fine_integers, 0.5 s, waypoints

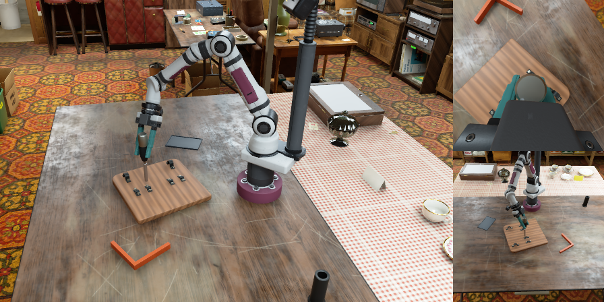R 250 -341 176, 49 9 -87, 18 -98 0, 32. Camera 1142 506 932, -74 -42 -52, -51 86 3
24952,-34139,17551,-29799,-2702,-7904,3186

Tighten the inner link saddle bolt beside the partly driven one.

24811,-34114,16111,-29802,-2698,-7920,5
